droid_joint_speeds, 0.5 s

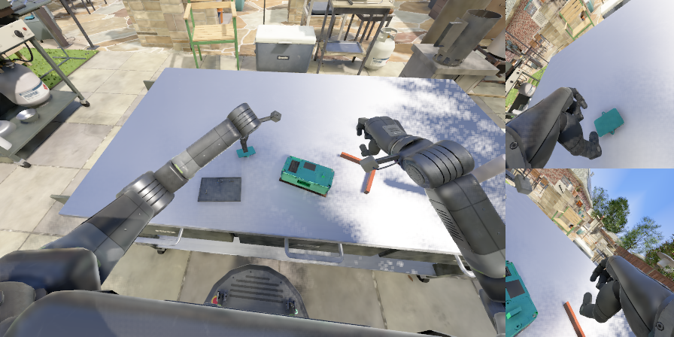R joints 21 47 -14 127 26 -63 26, 509 -263 186, 46 0 -89, 87 21 45, 12, tips 17 27 107, 17 66 108, 6 43 74, -10 40 66, -21 39 59. L joints 52 14 -50 86 10 -96 67, 578 101 68, 0 0 -100, -91 -42 0, 32, tips 16 -14 108, 15 -79 109, 6 -44 74, -10 -40 66, -21 -39 59. Torso joints 267. Base. Head 6 51. Camera 98 6 586, 58 7 -81, 10 -99 -1

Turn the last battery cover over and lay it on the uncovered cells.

[-0.01, 0.00, 0.00, 0.00, -0.01, 0.01, 0.00, 0.87, 0.000, 0.000, 0.000, 0.000, 0.000, 0.000, 0.000, 0.000, 0.000, 0.000, 0.000, 0.000, 0.000, 0.000, 0.000, -0.03, 0.00, -0.01, -0.02, -0.02, 0.04, 0.02, 0.66, 0.000, 0.000, 0.000, 0.000, 0.000, 0.000, 0.000, 0.000, 0.000, 0.000, 0.000, 0.000, 0.000, 0.000, 0.000, 0.000, 0.000, 0.000, 0.000, 0.00, 0.00]
